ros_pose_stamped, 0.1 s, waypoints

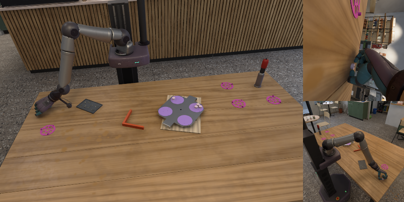R 358 -562 3, -42 -62 -67, 83 -56 0, 16, tips 17 25 106, 17 69 108, 6 43 74, -10 40 66, -21 39 60. Base. Camera 1453 87 877, -78 5 -62, 10 99 -4
pose: {position: {x: 0.3581, y: -0.5624, z: 0.0027}, orientation: {x: 0.805, y: 0.430, z: -0.360, w: 0.192}}
gripper: {position: 0.0164}
thumb: {thumb_x: 0.0170, thumb_y: 0.0249, thumb_z: 0.1065}
index: {index_x: 0.0170, index_y: 0.0692, index_z: 0.1081}
middle: {middle_x: 0.0061, middle_y: 0.0435, middle_z: 0.0740}
ring: {ring_x: -0.0097, ring_y: 0.0400, ring_z: 0.0662}
little: {little_x: -0.0210, little_y: 0.0387, little_z: 0.0597}
base: {forward: 0.0000, left: 0.0000, turn_left: 0.000}

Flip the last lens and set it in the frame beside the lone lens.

pose: {position: {x: 0.3584, y: -0.5626, z: 0.0028}, orientation: {x: 0.807, y: 0.432, z: -0.356, w: 0.189}}
gripper: {position: 0.0111}
thumb: {thumb_x: 0.0180, thumb_y: 0.0300, thumb_z: 0.1065}
index: {index_x: 0.0180, index_y: 0.0642, index_z: 0.1081}
middle: {middle_x: 0.0061, middle_y: 0.0435, middle_z: 0.0741}
ring: {ring_x: -0.0097, ring_y: 0.0401, ring_z: 0.0663}
little: {little_x: -0.0208, little_y: 0.0386, little_z: 0.0597}
base: {forward: 0.0004, left: -0.0005, turn_left: 0.000}
